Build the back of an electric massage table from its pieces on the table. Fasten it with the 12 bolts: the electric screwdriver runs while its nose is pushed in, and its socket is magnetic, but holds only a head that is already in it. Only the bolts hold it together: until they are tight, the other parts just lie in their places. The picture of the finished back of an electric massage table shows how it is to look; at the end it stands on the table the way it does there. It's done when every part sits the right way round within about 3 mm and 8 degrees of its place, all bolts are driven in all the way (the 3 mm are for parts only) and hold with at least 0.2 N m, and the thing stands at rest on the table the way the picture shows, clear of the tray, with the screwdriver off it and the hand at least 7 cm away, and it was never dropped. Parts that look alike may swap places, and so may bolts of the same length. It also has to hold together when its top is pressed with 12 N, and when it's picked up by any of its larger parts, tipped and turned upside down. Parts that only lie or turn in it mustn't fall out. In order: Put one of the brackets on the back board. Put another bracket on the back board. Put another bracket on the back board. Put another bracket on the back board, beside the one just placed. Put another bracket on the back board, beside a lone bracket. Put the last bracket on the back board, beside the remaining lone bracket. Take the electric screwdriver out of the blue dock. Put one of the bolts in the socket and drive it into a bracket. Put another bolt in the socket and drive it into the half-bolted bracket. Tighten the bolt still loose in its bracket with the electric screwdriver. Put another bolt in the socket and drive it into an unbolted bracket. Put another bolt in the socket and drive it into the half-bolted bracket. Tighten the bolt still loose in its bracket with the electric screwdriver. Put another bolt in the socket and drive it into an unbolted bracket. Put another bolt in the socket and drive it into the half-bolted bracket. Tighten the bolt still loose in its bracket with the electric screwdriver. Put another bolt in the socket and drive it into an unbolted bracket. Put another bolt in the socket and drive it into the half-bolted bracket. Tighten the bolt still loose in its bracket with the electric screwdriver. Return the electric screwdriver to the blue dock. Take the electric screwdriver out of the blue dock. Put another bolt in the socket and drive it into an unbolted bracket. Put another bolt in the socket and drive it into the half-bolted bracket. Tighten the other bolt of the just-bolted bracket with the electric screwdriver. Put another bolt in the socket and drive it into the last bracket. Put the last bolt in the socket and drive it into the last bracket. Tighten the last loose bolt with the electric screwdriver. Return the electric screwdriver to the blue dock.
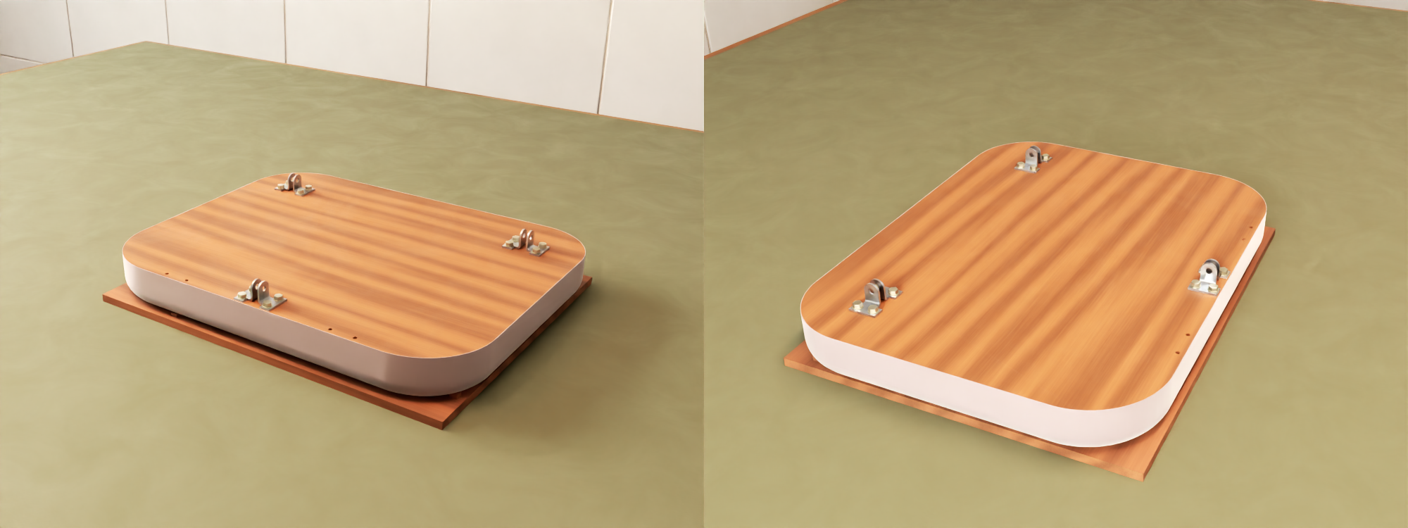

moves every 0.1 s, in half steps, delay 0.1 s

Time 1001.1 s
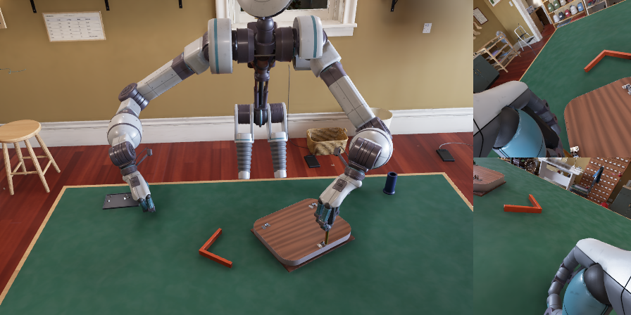C532 R409756562521597509529502404000t525549633i528564635m509556578e374692693 L572722500498600501573500568022t524463653i534422654m509420655e639704611

hold
L502508499
hold
L502508499
